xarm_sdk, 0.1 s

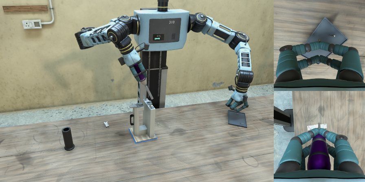R 489 -235 335, 0 43 -90, 100 0 0, 0, tips 20 -6 129, 19 5 131, -19 10 129, -19 -10 130. L 450 343 44, -1 -1 -100, -9 100 -1, 0, tips 19 5 108, 19 -4 108, -19 -5 108, -19 5 108. Base. Camera 1327 -441 709, -87 19 -46, 22 98 0
right.set_servo_cartesian([489.2, -235.3, 335.1, 179.9, -25.8, 89.8])
right.set_gripper_position(0)
right.move_thumb(20.0, -6.3, 129.4)
right.move_index(18.6, 5.0, 130.7)
right.move_middle(-18.6, 9.5, 129.3)
right.move_ring(-18.6, -10.1, 129.9)
left.set_servo_cartesian([450.2, 343.1, 44.2, -179.6, -0.9, -174.9])
left.set_gripper_position(0)
left.move_thumb(18.6, 4.8, 108.3)
left.move_index(18.6, -4.4, 108.3)
left.move_middle(-18.6, -5.2, 108.4)
left.move_ring(-18.6, 5.1, 108.4)
base.move(0.0, 0.0, 0.0)

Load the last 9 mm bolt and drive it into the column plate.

right.set_servo_cartesian([496.2, -226.9, 326.4, 179.3, -37.9, 89.9])
right.move_thumb(18.8, 1.4, 125.9)
right.move_index(18.6, -10.2, 122.6)
right.move_middle(-18.6, -2.4, 124.5)
right.move_ring(-18.6, 3.0, 124.2)
left.set_servo_cartesian([451.6, 334.2, 59.6, -179.6, -1.0, -186.4])
left.move_thumb(18.6, -2.1, 102.5)
left.move_index(18.6, 6.2, 99.4)
left.move_middle(-18.6, 5.2, 100.0)
left.move_ring(-18.6, -5.2, 100.0)
